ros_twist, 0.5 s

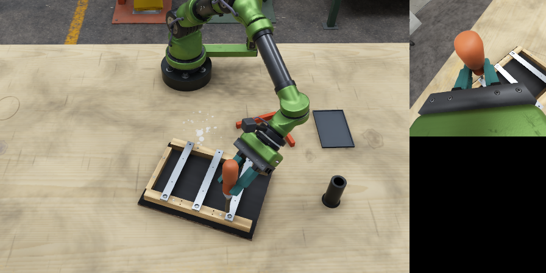R 570 113 184, 49 -63 -60, -79 -61 0, 29. Camera 1101 52 983, -64 1 -77, 1 100 0

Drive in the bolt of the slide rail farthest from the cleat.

twist: {linear: {x: 0.002, y: 0.007, z: -0.017}, angular: {x: 0.00, y: 0.00, z: 0.00}}
gripper: {position: 0.000}
